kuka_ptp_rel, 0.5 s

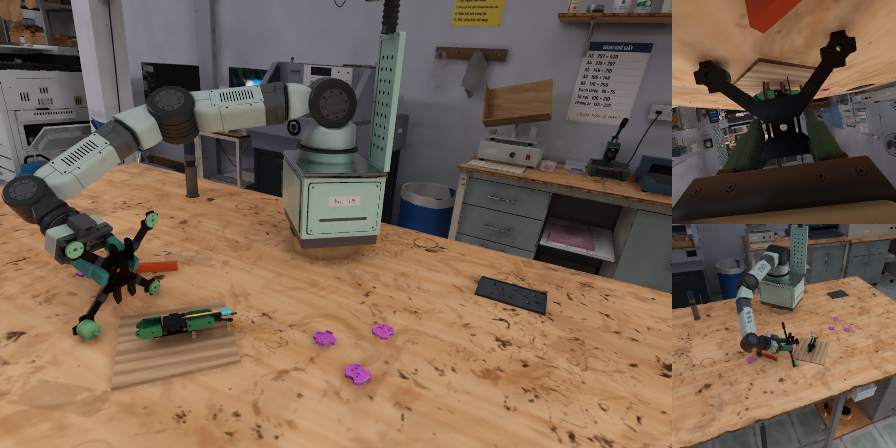R joints 6 94 52 48 -3 89 -122, 461 240 855, -70 58 -42, -64 -76 1, 53. Camera 286 953 1220, -29 -88 -37, -96 29 7

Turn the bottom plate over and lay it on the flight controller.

PTP_REL {A1 1.51, A2 -5.55, A3 0.43, A4 6.43, A5 0.36, A6 -1.76, A7 2.49}
GRIP(43.3)
